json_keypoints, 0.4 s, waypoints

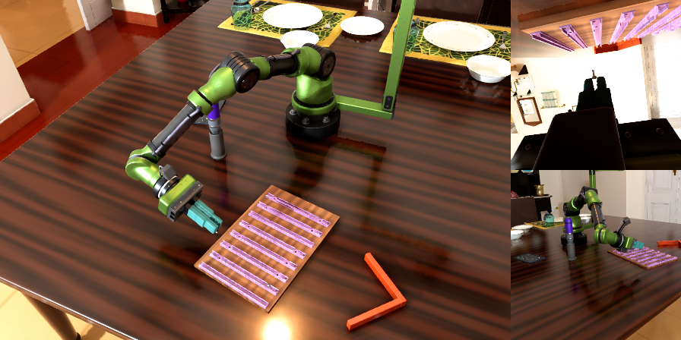R 551 -45 93, 17 92 -37, -98 18 1, 5. Camera 1064 321 819, -66 -33 -68, -41 91 -4
{"arm": {"points": [530.7, -154.8, 137.0, 563.1, -47.3, 92.8, 538.2, -42.7, 93.1]}}

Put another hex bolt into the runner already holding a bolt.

{"arm": {"points": [549.3, -146.7, 86.2, 584.5, -38.0, 47.6, 560.1, -32.9, 47.7]}}
